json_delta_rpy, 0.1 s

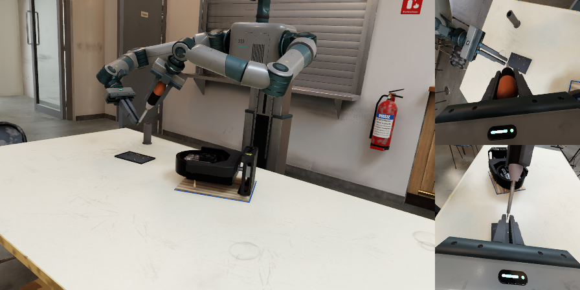R 646 -207 169, 0 77 -64, 100 -1 0, 9. L 649 -107 268, -2 -61 -79, -60 64 -48, 35. Base. Camera 1597 917 475, -78 -57 -26, -60 79 8

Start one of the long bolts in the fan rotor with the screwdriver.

{"right": {"position": {"x": 0.4, "y": -0.6, "z": -0.4}, "rotation": {"roll": 0.0, "pitch": 0.2, "yaw": -0.5}, "grip": 0.09}, "left": {"position": {"x": -0.6, "y": 1.0, "z": 1.8}, "grip": 0.20}}
